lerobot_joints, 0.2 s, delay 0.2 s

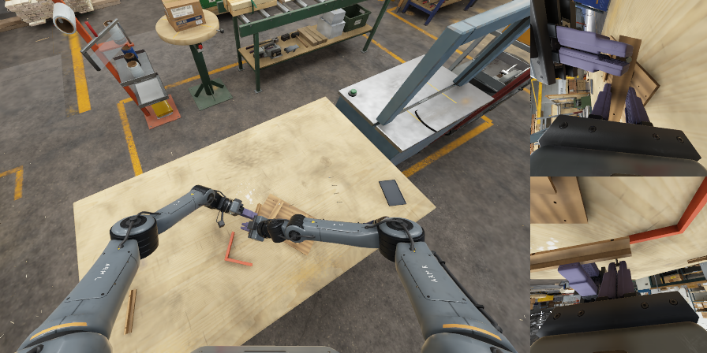R joints 48 23 -105 90 -11 -18 53, 367 93 105, 19 68 -71, -97 26 -1, 6. L joints 48 21 -97 45 -38 55 99, 421 58 83, -25 -88 -40, 12 39 -91, 28. Torso joints 578. Base. Head 0 64. Camera 222 0 930, 44 0 -90, 0 -100 0
{"right_j1.pos": 48.3, "right_j2.pos": 23.4, "right_j3.pos": -104.5, "right_j4.pos": 90.4, "right_j5.pos": -10.5, "right_j6.pos": -17.5, "right_j7.pos": 52.7, "right_grip.pos": 7, "left_j1.pos": 48.3, "left_j2.pos": 21.5, "left_j3.pos": -97.4, "left_j4.pos": 44.9, "left_j5.pos": -38.2, "left_j6.pos": 54.5, "left_j7.pos": 98.5, "left_grip.pos": 29, "t1.pos": 578.0, "forward.pos": 0.0, "left.pos": 0.0, "turn_left.pos": 0.0, "pan.pos": 0.1, "tilt.pos": 64.1}

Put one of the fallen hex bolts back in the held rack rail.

{"right_j1.pos": 48.2, "right_j2.pos": 23.8, "right_j3.pos": -104.6, "right_j4.pos": 90.6, "right_j5.pos": -10.4, "right_j6.pos": -17.4, "right_j7.pos": 52.5, "right_grip.pos": 0, "left_j1.pos": 48.4, "left_j2.pos": 21.5, "left_j3.pos": -97.4, "left_j4.pos": 44.8, "left_j5.pos": -38.2, "left_j6.pos": 54.6, "left_j7.pos": 98.5, "left_grip.pos": 19, "t1.pos": 578.1, "forward.pos": -0.1, "left.pos": 0.0, "turn_left.pos": 0.0, "pan.pos": 0.2, "tilt.pos": 64.1}
